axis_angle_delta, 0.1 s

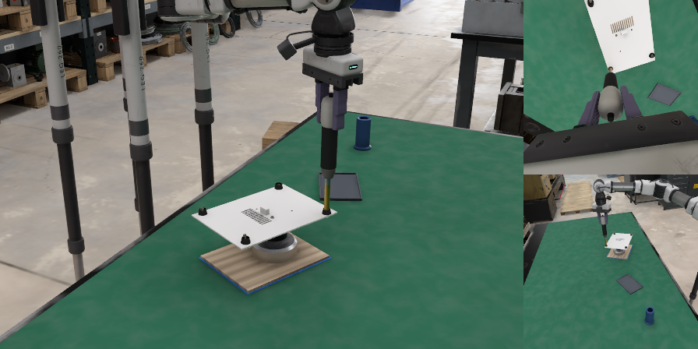R 738 -392 284, 0 1 -100, -87 50 0, 35. Base. Camera 1157 -1436 670, -43 81 -40, 88 47 -1

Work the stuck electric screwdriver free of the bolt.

position: 0.0 0.0 0.5; rotation: -0.77 -0.64 -0.03 0.4; gripper: 2.5
